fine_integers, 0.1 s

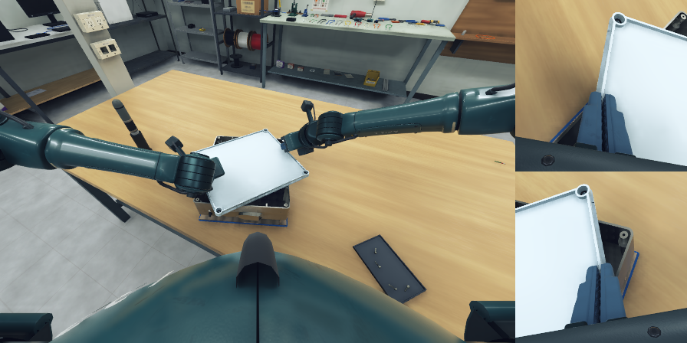R 595 -94 122, 57 37 -73, 47 -88 -8, 2. L 459 164 123, 61 25 -75, 47 -88 9, 2. Base. Head 0 48. Camera 109 0 530, 67 0 -74, 0 -100 0
59462,-9366,12239,-26420,-6177,-9958,240,45867,16377,12325,-27573,-7336,-10758,243,0,0,0,4,8355

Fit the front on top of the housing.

59459,-9464,11938,-26428,-6117,-9979,0,45767,16376,11924,-27569,-7366,-10771,34,-1,-1,0,4,8347
